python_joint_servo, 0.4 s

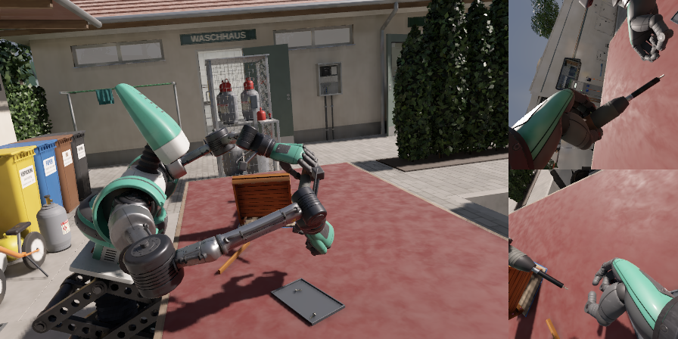R joints 93 75 -56 86 122 -81 41, 572 -312 93, -34 80 -49, 84 2 -54, 4, tips 18 33 106, 18 61 108, 6 44 74, -10 41 66, -21 39 60. L joints 135 6 -87 86 54 -69 32, 638 -148 204, 58 19 -79, -61 74 -27, 22, tips 15 -26 124, 21 -65 124, 4 -61 125, -12 -63 121, -27 -63 109. Torso joints 61. Base. Camera 358 -1144 481, 12 97 -22, 99 -14 -9
right.servo_j([1.620, 1.310, -0.979, 1.498, 2.129, -1.409, 0.709])
right.gripper.move(0.004)
right.move_thumb(0.018, 0.033, 0.106)
right.move_index(0.018, 0.061, 0.108)
right.move_middle(0.006, 0.044, 0.074)
right.move_ring(-0.010, 0.041, 0.066)
right.move_little(-0.021, 0.039, 0.060)
left.servo_j([2.352, 0.099, -1.511, 1.500, 0.945, -1.212, 0.556])
left.gripper.move(0.022)
left.move_thumb(0.015, -0.026, 0.124)
left.move_index(0.021, -0.065, 0.124)
left.move_middle(0.004, -0.061, 0.125)
left.move_ring(-0.012, -0.063, 0.121)
left.move_little(-0.027, -0.063, 0.109)
torso.move(0.061)
base.move(0.000, 0.000, 0.000)

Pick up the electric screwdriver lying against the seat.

right.servo_j([1.569, 1.324, -0.994, 1.554, 2.158, -1.332, 0.793])
right.gripper.move(0.005)
right.move_index(0.019, 0.062, 0.107)
left.servo_j([2.312, 0.030, -1.587, 1.519, 0.789, -1.256, 0.713])
left.gripper.move(0.007)
left.move_thumb(0.014, -0.056, 0.113)
left.move_index(0.021, -0.055, 0.121)
left.move_middle(0.005, -0.045, 0.117)
left.move_ring(-0.012, -0.059, 0.120)
left.move_little(-0.028, -0.062, 0.109)
